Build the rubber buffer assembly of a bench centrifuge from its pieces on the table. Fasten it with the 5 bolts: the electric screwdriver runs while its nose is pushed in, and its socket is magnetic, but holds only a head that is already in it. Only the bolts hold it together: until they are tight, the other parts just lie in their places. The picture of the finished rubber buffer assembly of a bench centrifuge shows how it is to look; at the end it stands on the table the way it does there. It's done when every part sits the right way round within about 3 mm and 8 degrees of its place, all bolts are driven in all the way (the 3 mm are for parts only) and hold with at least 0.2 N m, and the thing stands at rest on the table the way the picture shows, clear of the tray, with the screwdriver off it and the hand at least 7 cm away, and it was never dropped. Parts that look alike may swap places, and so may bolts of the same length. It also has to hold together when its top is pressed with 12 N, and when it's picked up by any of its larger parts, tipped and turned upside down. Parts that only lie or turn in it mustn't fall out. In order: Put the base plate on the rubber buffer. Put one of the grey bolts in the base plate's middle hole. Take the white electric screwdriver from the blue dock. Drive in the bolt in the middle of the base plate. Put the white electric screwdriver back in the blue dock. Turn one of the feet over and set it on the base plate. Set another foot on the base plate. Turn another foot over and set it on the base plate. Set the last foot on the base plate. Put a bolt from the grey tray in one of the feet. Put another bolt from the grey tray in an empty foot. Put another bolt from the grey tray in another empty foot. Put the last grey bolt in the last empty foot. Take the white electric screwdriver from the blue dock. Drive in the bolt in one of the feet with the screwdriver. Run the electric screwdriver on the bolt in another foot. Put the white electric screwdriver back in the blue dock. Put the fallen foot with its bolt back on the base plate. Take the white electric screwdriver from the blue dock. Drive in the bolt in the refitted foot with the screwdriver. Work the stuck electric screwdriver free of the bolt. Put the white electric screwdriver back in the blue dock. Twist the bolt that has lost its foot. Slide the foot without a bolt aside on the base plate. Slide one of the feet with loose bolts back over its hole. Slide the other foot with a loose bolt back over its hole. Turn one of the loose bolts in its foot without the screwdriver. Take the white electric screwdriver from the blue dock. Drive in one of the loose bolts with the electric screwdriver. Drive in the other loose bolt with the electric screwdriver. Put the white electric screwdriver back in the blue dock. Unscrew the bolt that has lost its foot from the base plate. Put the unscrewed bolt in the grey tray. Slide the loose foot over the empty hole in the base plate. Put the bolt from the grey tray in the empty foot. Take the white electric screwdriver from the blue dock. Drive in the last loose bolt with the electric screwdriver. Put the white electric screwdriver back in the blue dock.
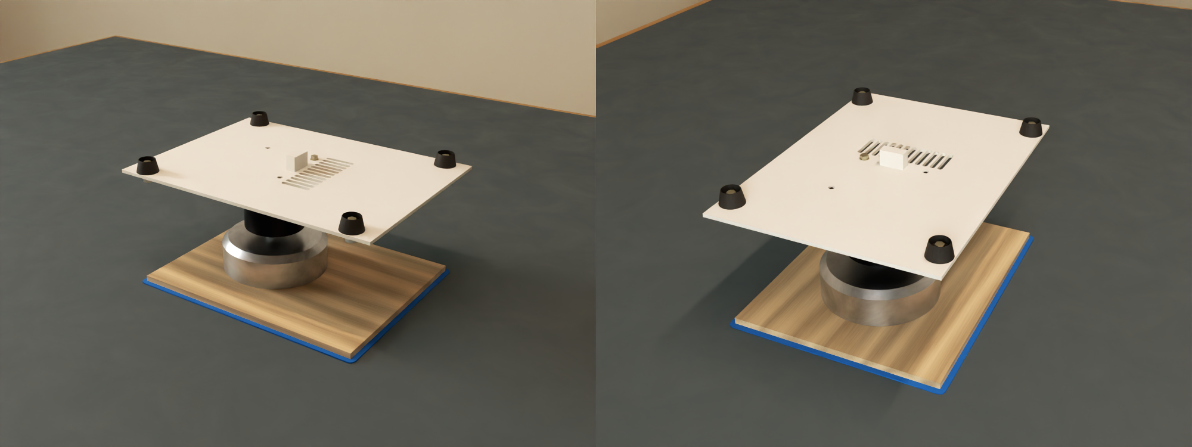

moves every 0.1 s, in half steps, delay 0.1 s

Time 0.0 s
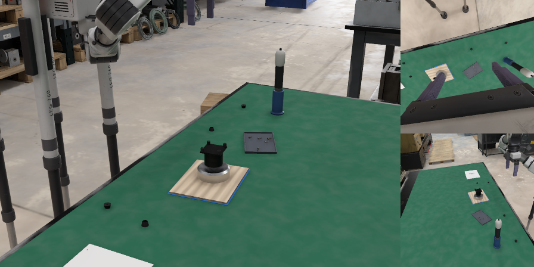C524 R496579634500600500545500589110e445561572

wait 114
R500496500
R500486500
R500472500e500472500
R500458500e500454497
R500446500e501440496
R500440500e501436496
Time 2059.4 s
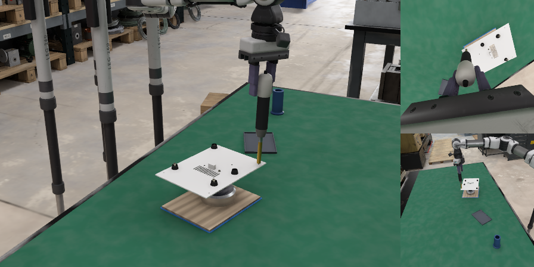C524 R532602533495600496416494446034e460551586

hold
hold
hold
hold
hold
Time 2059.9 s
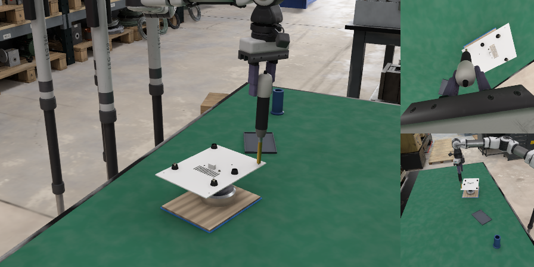C524 R532602533495600496416494446034e460551586

hold
hold
hold
hold
hold
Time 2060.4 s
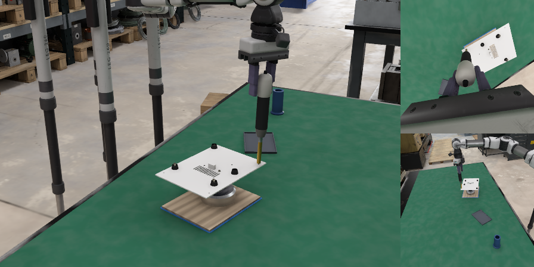C524 R532602533495600496416494446034e460551586

hold
hold
hold
hold
hold
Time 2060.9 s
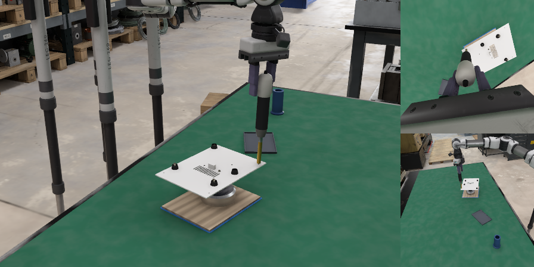C524 R532602533495600496416494446034e460551586

hold
hold
hold
hold
hold
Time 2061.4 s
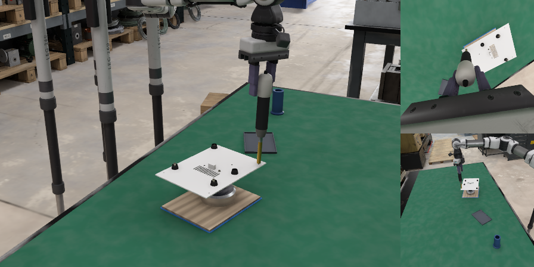C524 R532602533495600496416494446034e460551586

hold
hold
hold
hold
hold
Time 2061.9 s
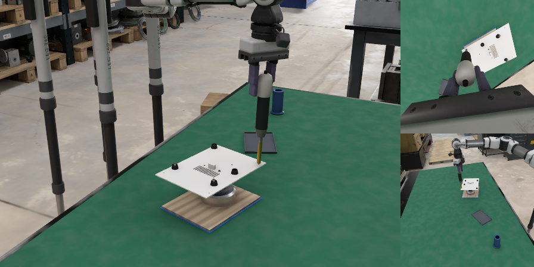C524 R532602533495600496416494446034e460551586

hold
hold
hold
hold
hold
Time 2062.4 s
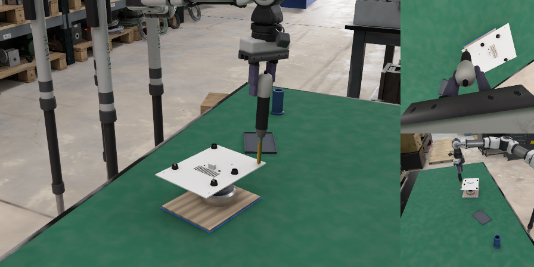C524 R532602533495600496416494446034e460551586

hold
hold
R498504499502502504526
hold
hold
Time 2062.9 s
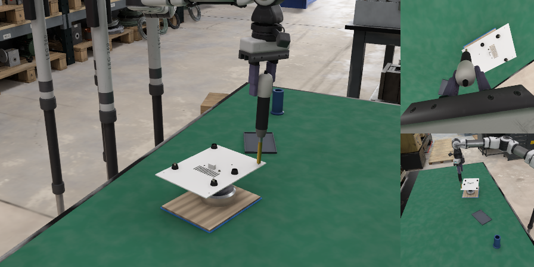C524 R532602533495600496416494446034e460551586

R497504500
hold
hold
hold
hold
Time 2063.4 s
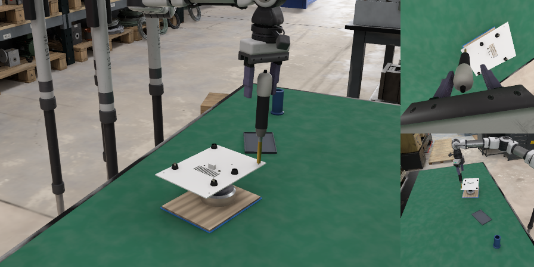C524 R531602533493600497416493447060e461551586

hold
hold
hold
hold
hold
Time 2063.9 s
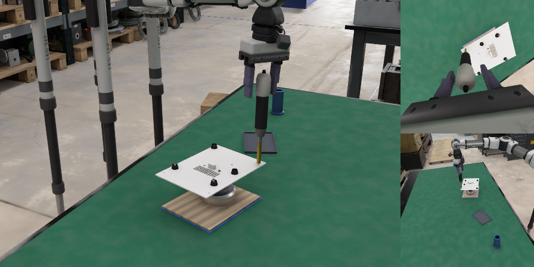C524 R531602533493600497416493447060e461551586

hold
hold
hold
hold
hold
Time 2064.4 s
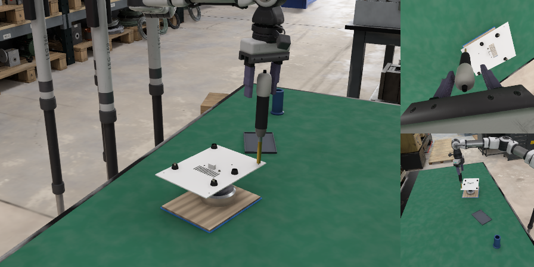C524 R531602533493600497416493447060e461551586

hold
hold
hold
hold
hold
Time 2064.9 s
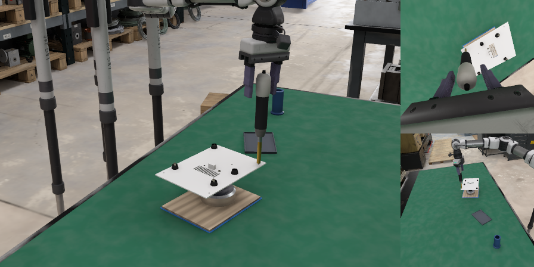C524 R531602533493600497416493447060e461551586

hold
hold
hold
hold
hold
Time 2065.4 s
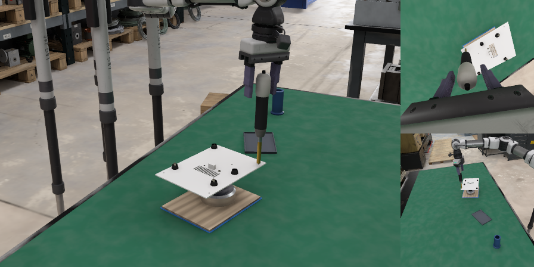C524 R531602533493600497416493447060e461551586

hold
hold
hold
hold
hold
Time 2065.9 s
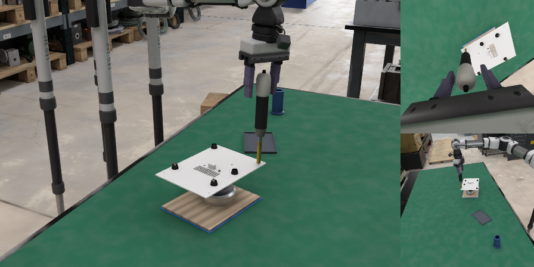C524 R531602533493600497416493447060e461551586

hold
hold
hold
hold
hold
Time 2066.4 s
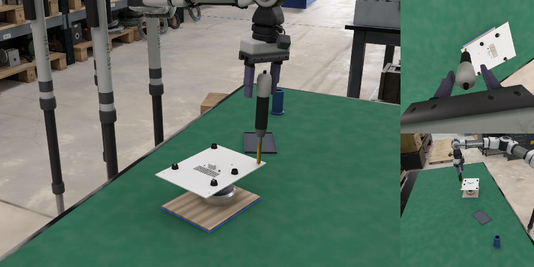C524 R531602533493600497416493447060e461551586

hold
hold
hold
hold
hold
